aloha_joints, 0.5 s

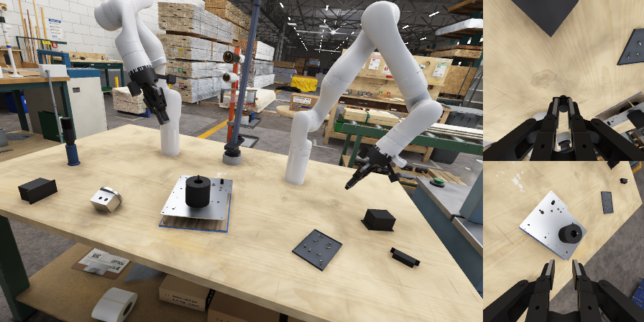R joints -21 20 -43 95 -15 62 134, 455 -110 309, 0 47 -88, 55 74 39, 28. L joints -48 28 20 115 -21 65 20, 236 541 135, 0 -43 -90, 88 -43 21, 13. Camera 1110 328 501, -89 -22 -39, -28 95 10
[-0.841, 0.486, 0.355, 2.010, -0.360, 1.133, 0.350, 0.15, -0.366, 0.347, -0.744, 1.654, -0.266, 1.077, 2.340, 0.32]

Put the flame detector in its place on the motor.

[-0.709, 0.534, 0.293, 2.001, -0.530, 1.340, 0.064, 0.00, -0.468, 0.439, -0.774, 1.751, -0.522, 0.949, 2.331, 0.32]
